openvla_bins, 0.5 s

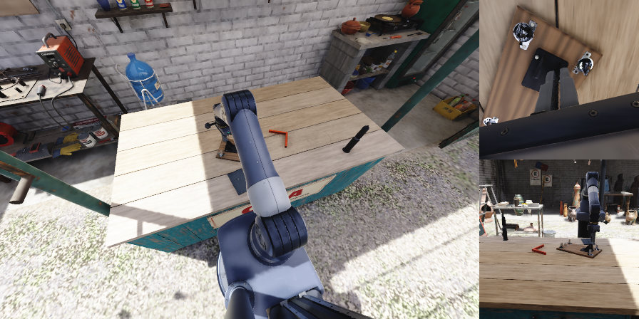R -94 -133 993, 0 51 86, -56 -71 42, 6. Base. Camera 1604, 0 -57 -82

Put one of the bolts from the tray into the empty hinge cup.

110 114 170 147 156 90 0 128 128 128
